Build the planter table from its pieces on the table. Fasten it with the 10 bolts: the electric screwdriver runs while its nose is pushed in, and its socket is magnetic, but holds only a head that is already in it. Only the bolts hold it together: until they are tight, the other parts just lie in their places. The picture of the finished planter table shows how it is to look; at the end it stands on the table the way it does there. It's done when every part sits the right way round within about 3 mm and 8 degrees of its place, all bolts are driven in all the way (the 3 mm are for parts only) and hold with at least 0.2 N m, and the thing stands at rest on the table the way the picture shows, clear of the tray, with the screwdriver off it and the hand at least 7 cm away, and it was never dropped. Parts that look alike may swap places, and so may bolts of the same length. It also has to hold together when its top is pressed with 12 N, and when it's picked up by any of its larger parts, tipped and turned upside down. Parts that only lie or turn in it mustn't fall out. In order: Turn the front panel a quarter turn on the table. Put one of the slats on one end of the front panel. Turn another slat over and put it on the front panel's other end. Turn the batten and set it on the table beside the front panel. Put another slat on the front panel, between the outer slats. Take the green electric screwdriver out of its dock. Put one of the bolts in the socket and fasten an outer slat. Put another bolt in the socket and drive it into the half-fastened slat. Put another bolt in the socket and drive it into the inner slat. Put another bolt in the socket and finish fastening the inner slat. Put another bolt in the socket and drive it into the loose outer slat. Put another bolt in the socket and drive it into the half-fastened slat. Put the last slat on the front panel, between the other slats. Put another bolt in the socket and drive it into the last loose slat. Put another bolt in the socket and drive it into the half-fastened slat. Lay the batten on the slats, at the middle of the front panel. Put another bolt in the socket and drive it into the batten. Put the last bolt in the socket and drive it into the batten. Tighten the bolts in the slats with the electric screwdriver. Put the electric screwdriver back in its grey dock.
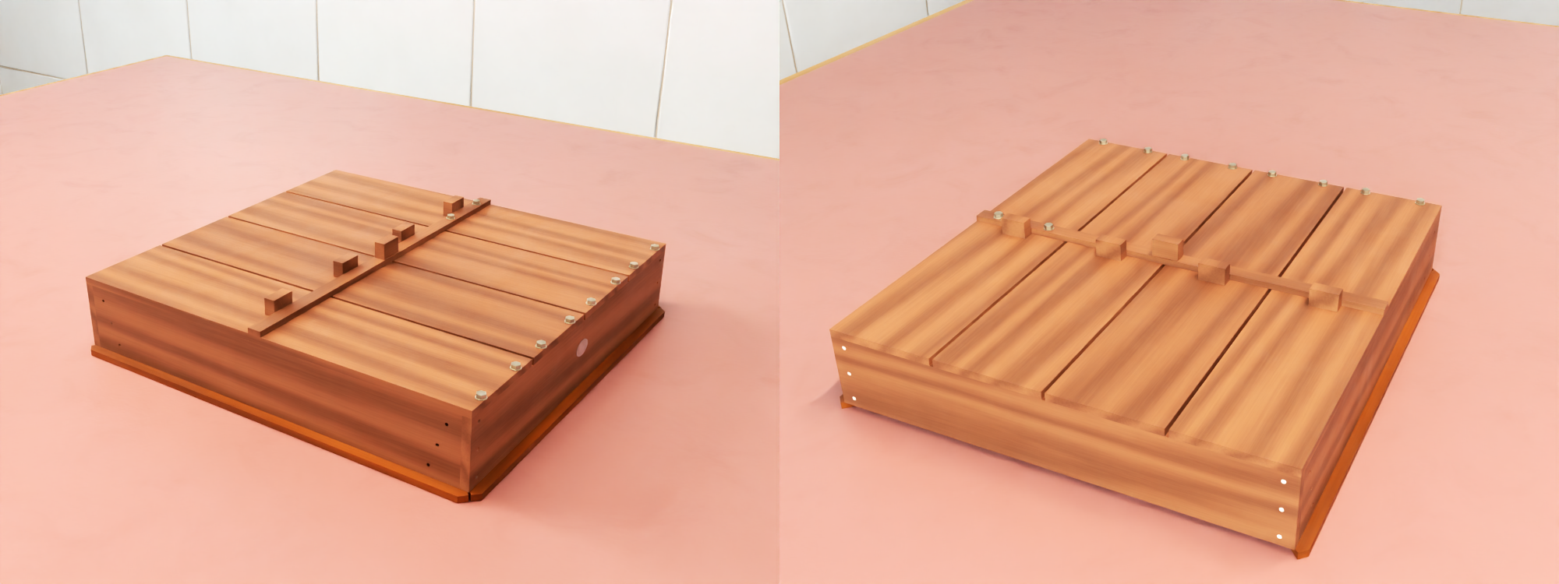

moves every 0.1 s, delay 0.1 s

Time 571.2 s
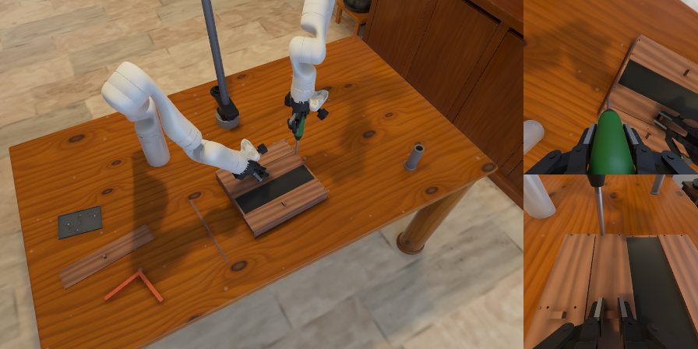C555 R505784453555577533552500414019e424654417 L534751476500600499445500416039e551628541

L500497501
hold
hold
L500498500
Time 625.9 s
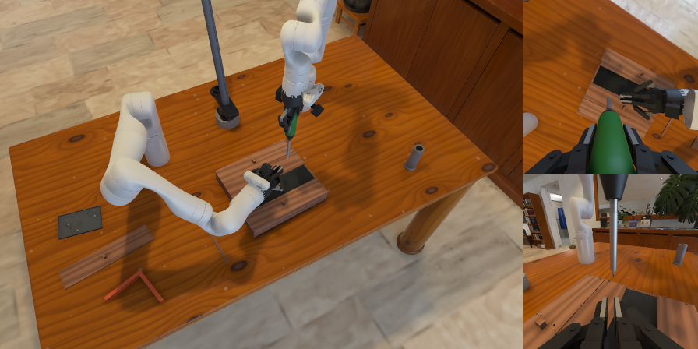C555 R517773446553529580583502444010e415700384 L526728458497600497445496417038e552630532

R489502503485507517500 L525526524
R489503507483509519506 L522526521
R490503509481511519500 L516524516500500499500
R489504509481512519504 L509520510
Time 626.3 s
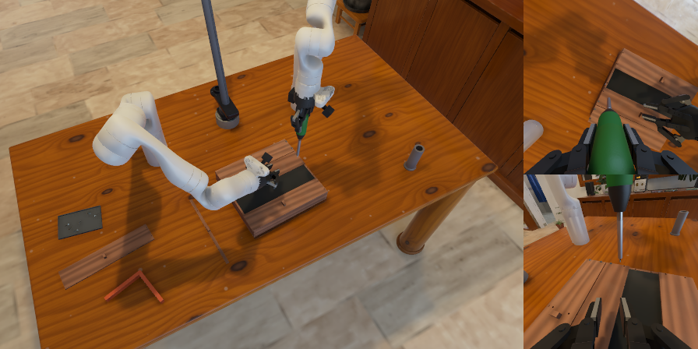C555 R512774448550558564575509434025e416675396 L536740468497600497445496417038e553628540

R489502509482511517500 L504513505
R490502507482511515504 L502506502
R492502506484511513500 L500502500
R493501506486510511500
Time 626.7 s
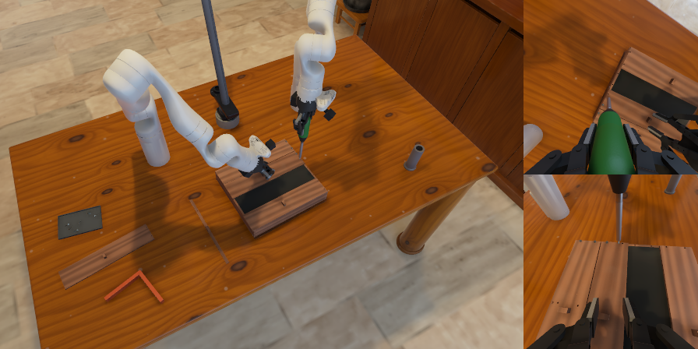C555 R507775451542582538560506420033e425649423 L538745470498600497445497416038e553628540

R495502504489508508500 L500499500
R497502503493504504500
R498503501496502502500
R500503500498501501504
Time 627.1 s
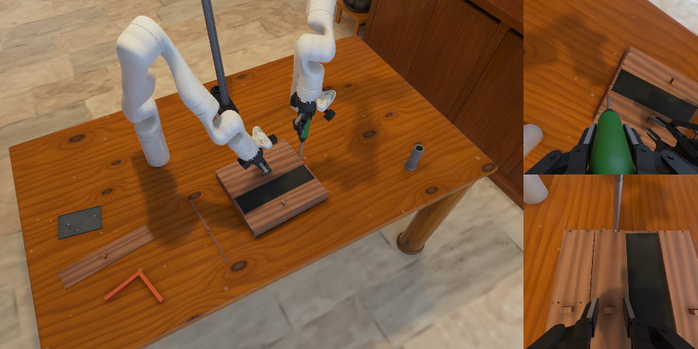C555 R506776452537590522551500414033e431640442 L538745470498600498445497417038e553628540

R500504501
R499504500
R500502501500499500497
R500501500
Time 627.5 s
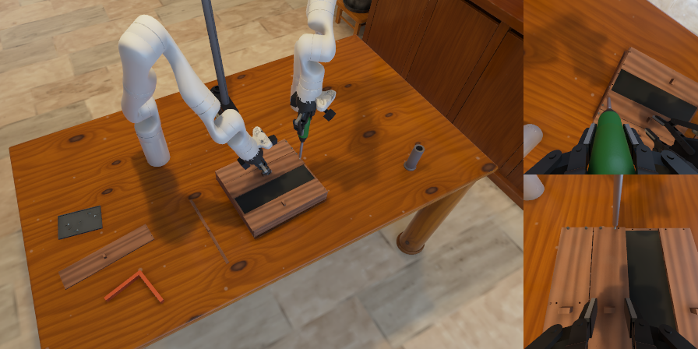C555 R505778453536591521551500414037e432640442 L538745470498600497445497417038e553628540

R501500500500500500500
hold
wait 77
R500502500 L501500500
R499504500 L503501499
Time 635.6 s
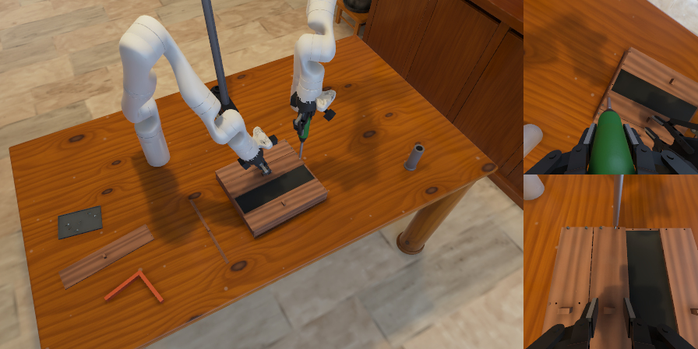C555 R506778453536591522551500414034e432641442 L538745470498600497445497417038e553628540

R499507501 L506501497
R499510500 L506501497
R499512500 L504501498
R499510499
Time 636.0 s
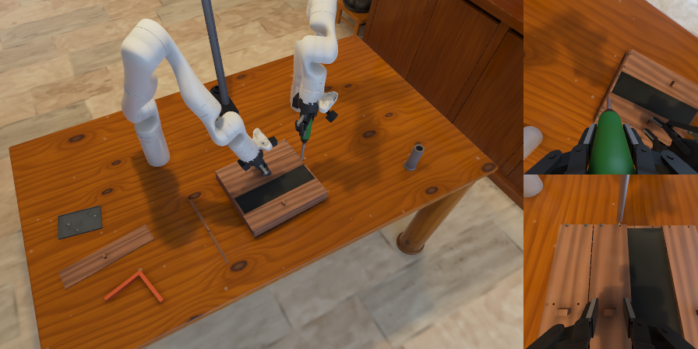C555 R505781453536591522551500414034e434642440 L540746469498600498445497417038e553628539

R500507500 L501500500
R500504500500500500485 L500501500
L500502500
R500500500 L499502501
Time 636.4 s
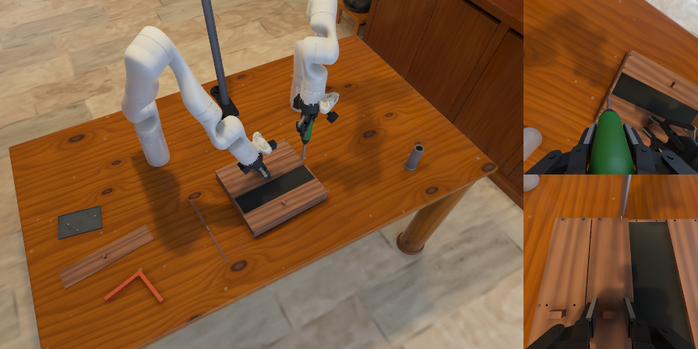C555 R505784453536591522551500414033e436644437 L540747468498600497445497416038e554628539

L499502501
hold
L500500500
hold
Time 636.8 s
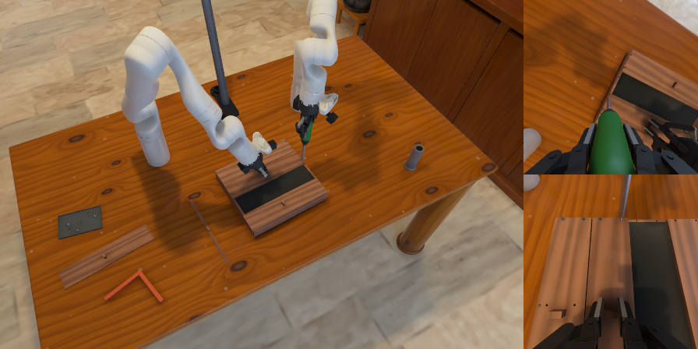C555 R505784453536591522551500414019e436644437 L540748469498600497445497417038e554628538

hold
hold
hold
hold
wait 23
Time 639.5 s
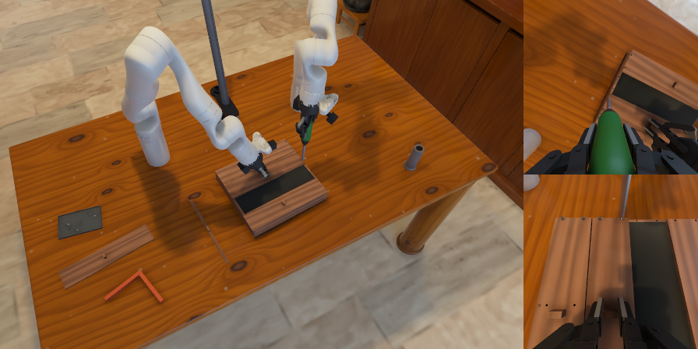C555 R505784453536591522551500414019e436644437 L540748469498600497445497417038e554629538

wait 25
L499500499501500500500
L497502498502500498500
L496503498502500497500
L498503499
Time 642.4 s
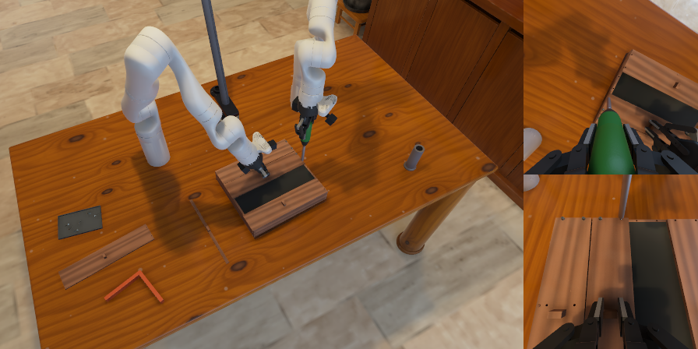C555 R505784453536591522551500414019e436644437 L540748468500600499445499416038e554629536

L500506500
L501509501
L500509502
hold
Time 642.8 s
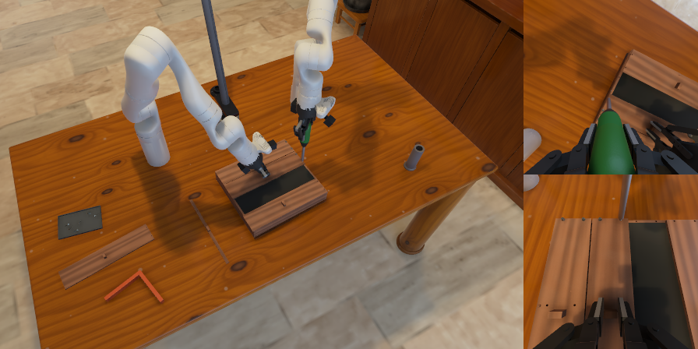C555 R505784453536591522551500414019e435644437 L539750468501600499445500416038e554629534

L500507501
hold
hold
hold
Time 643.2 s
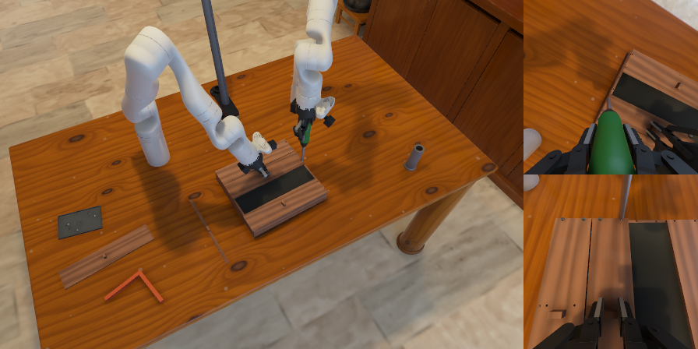C555 R505784453536591522551500414019e435644437 L539750468501600499445500416038e554629534

L501508502
hold
hold
hold
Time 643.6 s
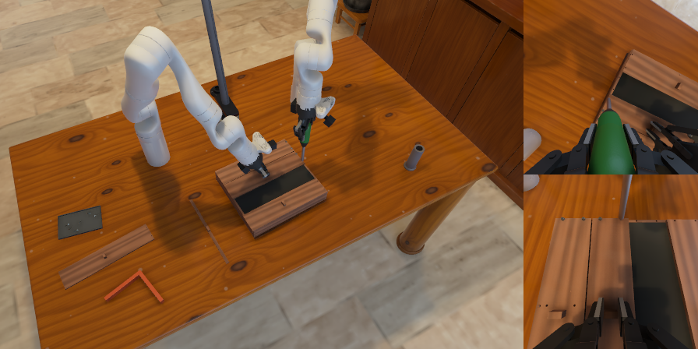C555 R505784453536591522551500414019e435644437 L539750468501600499445500416038e554629534

hold
L500508501
hold
hold
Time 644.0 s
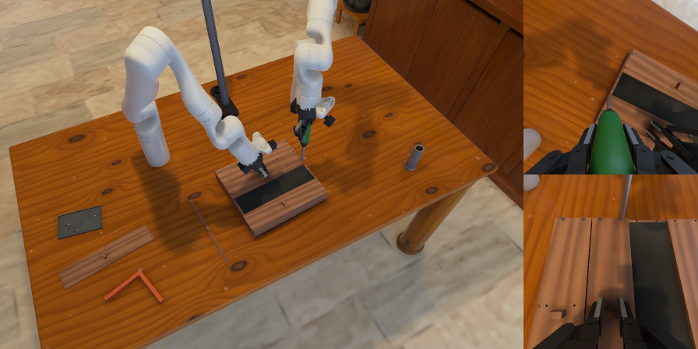C555 R505784453536591522551500414019e435644437 L539750468501600499445500416038e554629534

hold
hold
hold
L500508502
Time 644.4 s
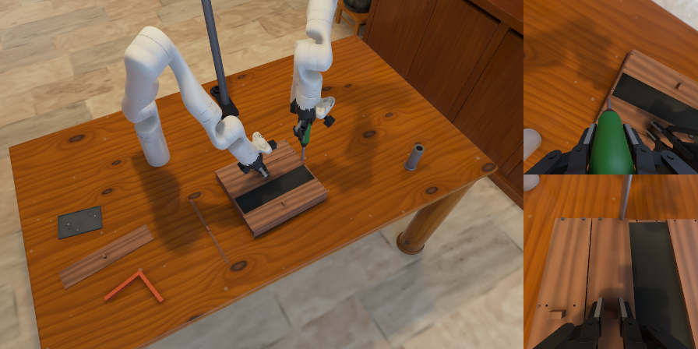C555 R505784453536591522551500414019e435644437 L539750468501600499445500416038e553629534

hold
L501508501
L501508501
hold
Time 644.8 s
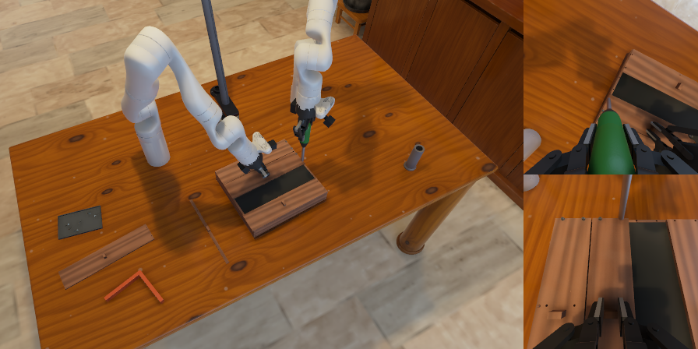C555 R505784453536591522551500414019e435644437 L539750468501600499445500416038e553629534

hold
hold
hold
hold
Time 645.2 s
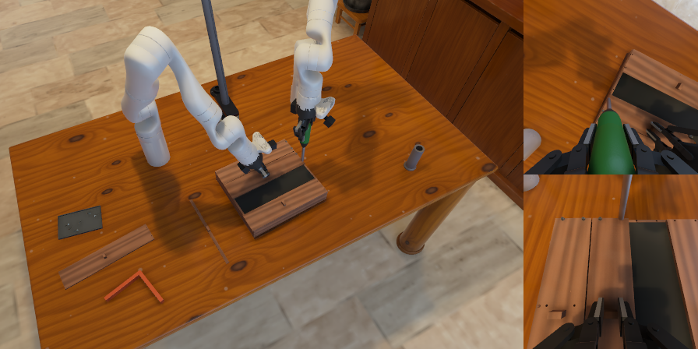C555 R505784453536591522551500414019e435644437 L539750468501600499445500416038e554629534

L500508501
hold
hold
hold
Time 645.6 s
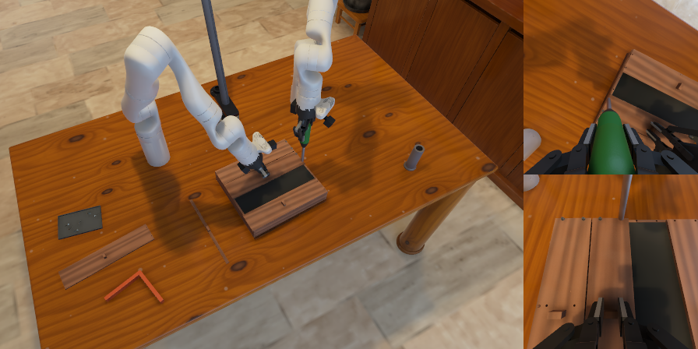C555 R505784453536591522551500414019e435644437 L539750468501600499445500416038e554629534

L500508501
hold
L500508501500500501500
hold
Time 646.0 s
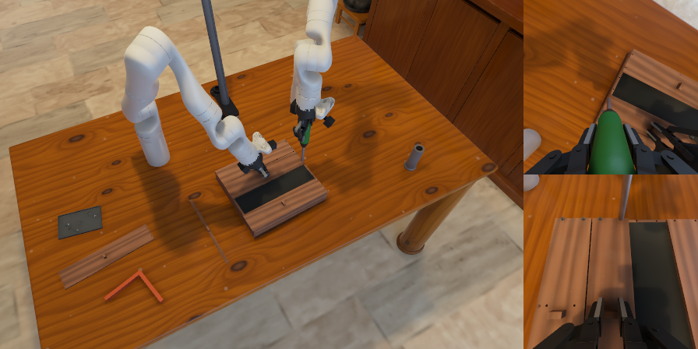C555 R505784453536591522551500414019e435644437 L539750468502600500445501416038e553629533

L500507501
L500504502
L500501502
L500499501
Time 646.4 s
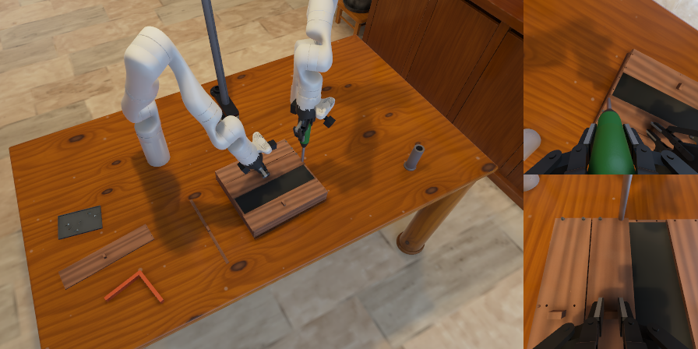C555 R505784453536591522551500414019e435644437 L539750468501600499445500416038e554629534

L500500501
L500500501
L500500501
hold
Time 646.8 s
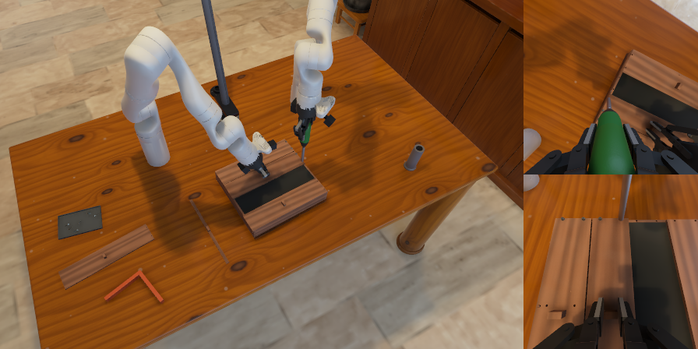C555 R505784453536591522551500414019e435644437 L539750468501600499445500416038e553629535

hold
hold
hold
hold
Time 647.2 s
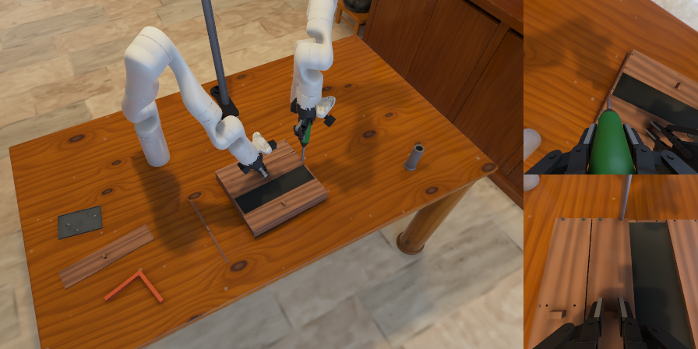C555 R505784453536591522551500414019e435644437 L539750468501600499445500416038e553629535

hold
hold
hold
hold
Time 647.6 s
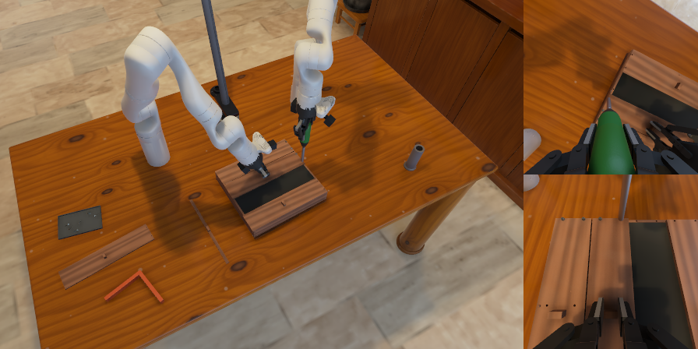C555 R505784453536591522551500414019e435644437 L539750468501600499445500416038e553629535

hold
hold
hold
L500501500
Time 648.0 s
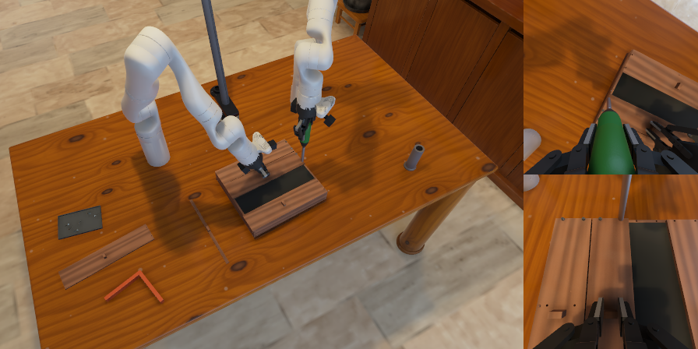C555 R505784453536591522551500414019e435644437 L539750468501600499445500416038e553629535

L500506500
L500509501
L500504501
L500499501
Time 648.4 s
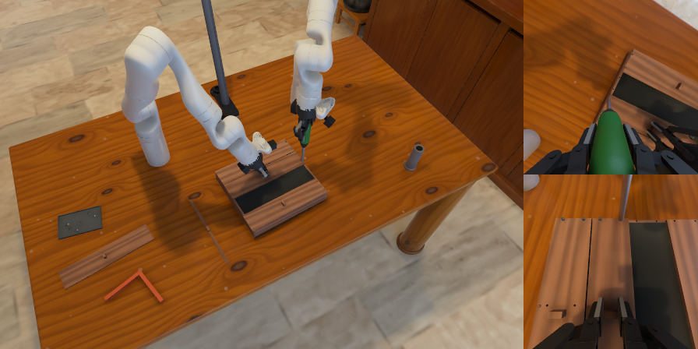C555 R505784453536591522551500414019e436644437 L539751468501600499445500416038e554629534

L500497501
L500498501
L500498500
hold
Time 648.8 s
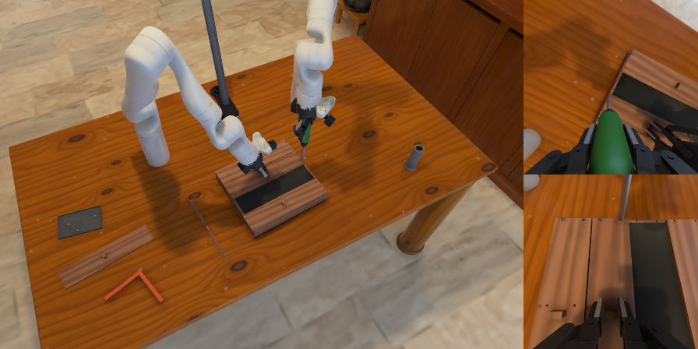C555 R505784453536591522551500414019e435644437 L539750468501600499445499416038e553629535

hold
hold
hold
hold
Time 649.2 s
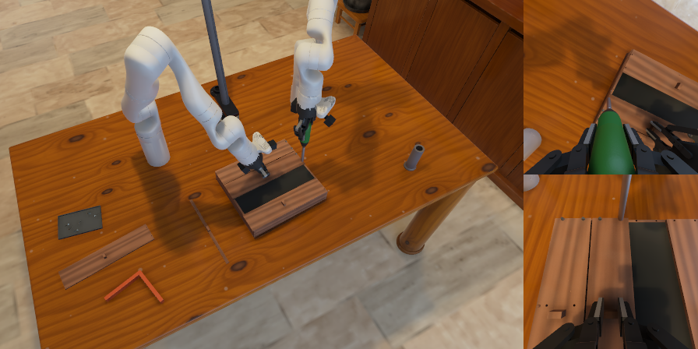C555 R505784453536591522551500414019e435644437 L539750468501600499445500416038e554629535

hold
hold
hold
hold
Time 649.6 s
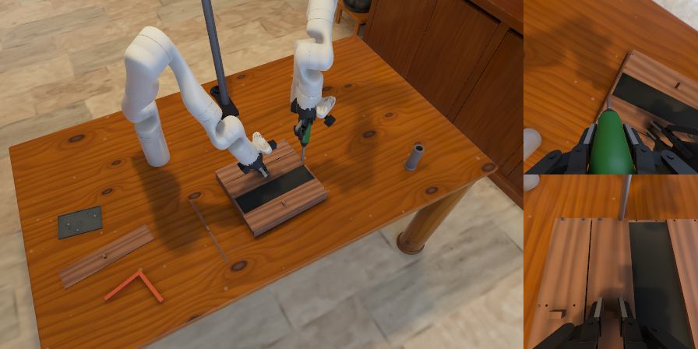C555 R505784453536591522551500414019e435644437 L539750468501600499445500416038e554629535

L500501500
L499507500
L499508500
L499502501
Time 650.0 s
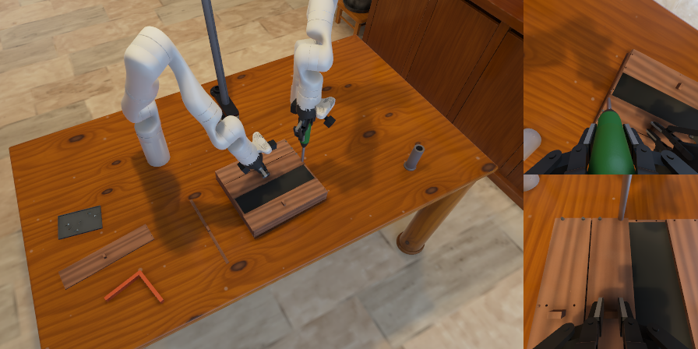C555 R505784453536591522551500414019e435644437 L539751468501600500445500416038e554629534

L500498501
L500498501
L500498500
L500498500
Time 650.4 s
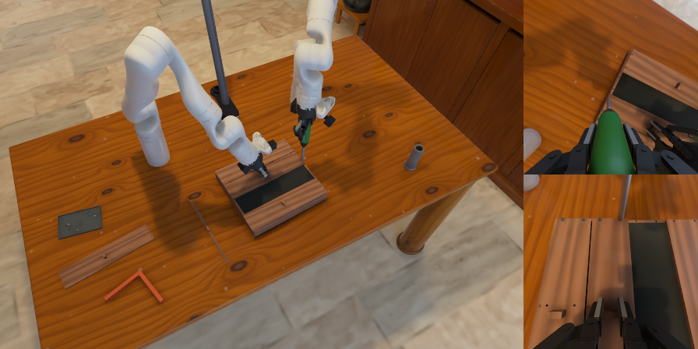C555 R505784453536591522551500414019e435644437 L539750468501600499445500416038e553629534

hold
hold
hold
hold
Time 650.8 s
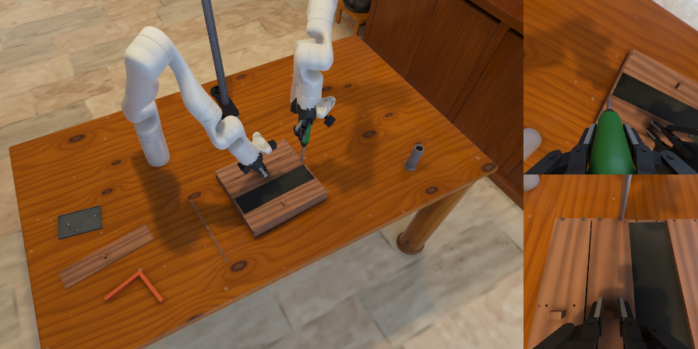C555 R505784453536591522551500414019e435644437 L539750468501600499445500416038e553629534

hold
hold
hold
hold
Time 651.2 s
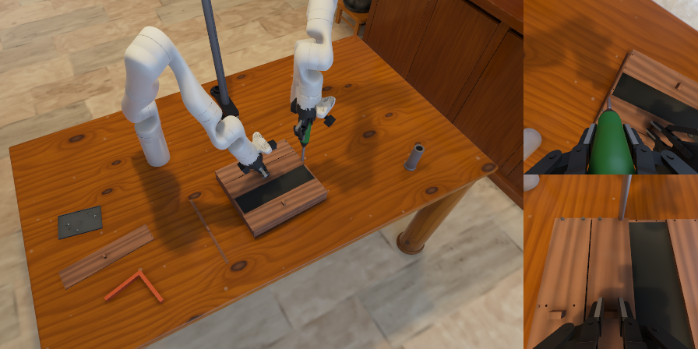C555 R505784453536591522551500414019e435644437 L539750468501600499445500416038e553629534

hold
L500503500
L500509500
L500507500
L501500500
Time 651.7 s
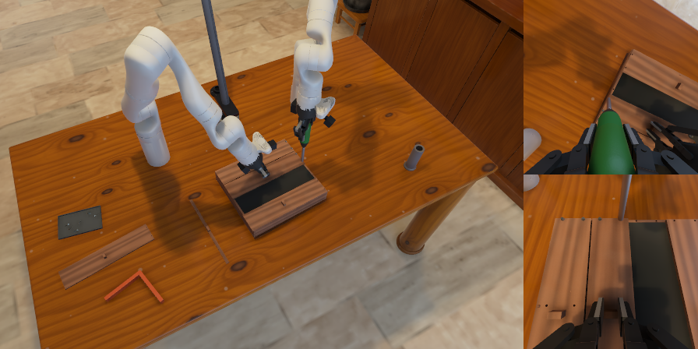C555 R505784453536591522551500414019e435644437 L539751468501600500445500416038e554630533

L501497500
L501497501
L500496500
L500497500
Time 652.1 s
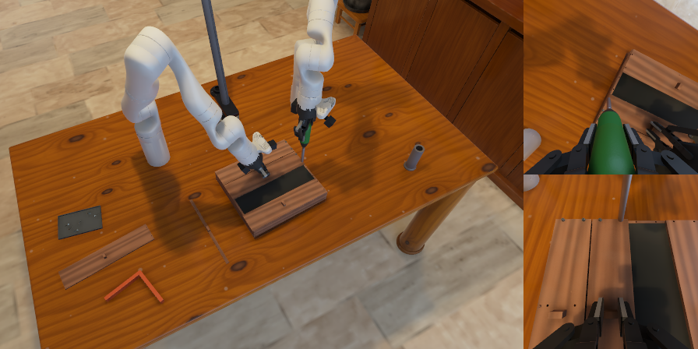C555 R505784453536591522551500414019e435644437 L539750468500600499445500416038e554629534

hold
hold
hold
hold
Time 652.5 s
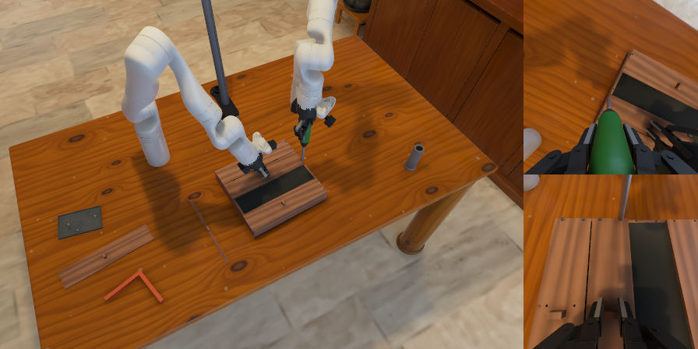C555 R505784453536591522551500414019e435644437 L539750468501600499445500416038e554629534

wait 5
L500504500
L500509500
L500506500
L500499501
